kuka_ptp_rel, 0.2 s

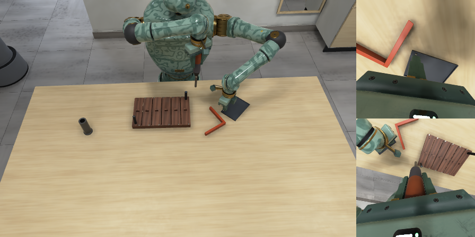R joints 137 -3 -82 77 -107 128 9, 438 77 325, 1 0 -100, 50 -87 0, 34. L joints 127 48 -128 116 -107 76 -86, 485 241 34, 0 -1 -100, -81 59 0, 0. Torso joints 182. Base. Camera 1361 -21 1190, -58 0 -82, 2 100 -1

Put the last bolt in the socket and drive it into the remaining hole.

R: GRIP(0.0)
L: PTP_REL {A1 -0.95, A2 -0.81, A3 0.24, A4 0.32, A5 -0.64, A6 -0.63, A7 1.70}
L: GRIP(1.2)
